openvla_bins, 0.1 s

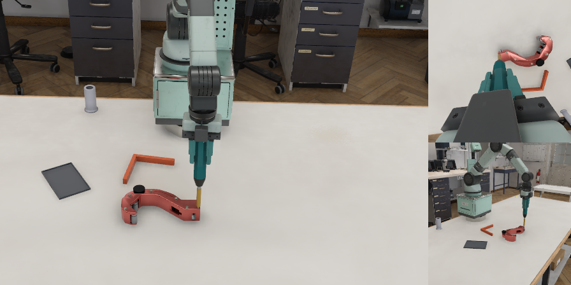R -35 39 1509, -5 83 55, -100 -6 0, 32. Camera 1091, 5 -83 -56

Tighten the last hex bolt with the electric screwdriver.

128 128 128 128 128 128 0
